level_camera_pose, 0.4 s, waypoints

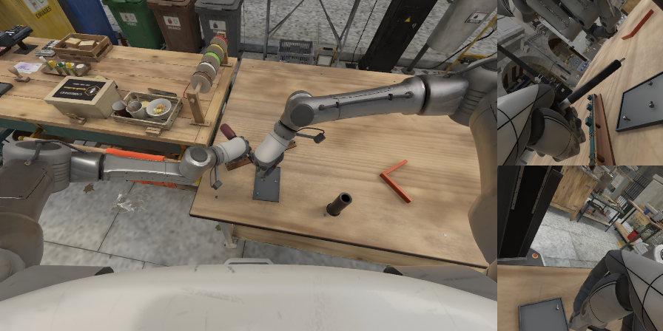R 60 564 319, -1 100 0, -77 0 -64, 0, tips 19 47 122, 20 56 123, 7 49 68, -11 47 61. L -11 627 435, 24 87 44, -81 42 -41, 0, tips 24 -69 112, 22 -45 68, 6 -43 69, -11 -41 63. Base. Head 0 58. Camera 683, 0 85 53, 100 0 0
R515641330499600500423500436000t500500500i500500500m500500500r500500500 L497657359524587544419542459000t500500500i500500500m500500500r500500500 B500500500 E500500

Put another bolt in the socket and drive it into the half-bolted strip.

R515641330499600500423499437000t501504498i501495497 L497656359524587543419542459000t501498499i500500499m500496499r500498497
